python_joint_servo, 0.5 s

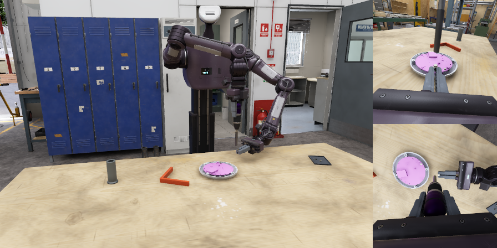R joints 110 5 -113 84 -71 21 139, 492 20 1024, 1 0 -100, -50 86 0, 34. L joints 45 43 -107 79 31 27 -121, 481 43 831, 42 -89 -16, -91 -42 0, 3. Torso joints 786. Base. Camera 1615 -442 1273, -95 18 -24, 19 98 -2
right.servo_j([1.923, 0.083, -1.967, 1.471, -1.236, 0.374, 2.429])
right.gripper.move(0.034)
left.servo_j([0.785, 0.749, -1.874, 1.382, 0.539, 0.479, -2.119])
left.gripper.move(0.003)
torso.move(0.786)
base.move(0.000, 0.000, 0.000)

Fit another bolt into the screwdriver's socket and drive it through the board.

right.servo_j([1.924, 0.082, -1.965, 1.471, -1.238, 0.375, 2.431])
right.gripper.move(0.000)
left.servo_j([0.781, 0.709, -1.865, 1.357, 0.534, 0.464, -2.123])
left.gripper.move(0.000)
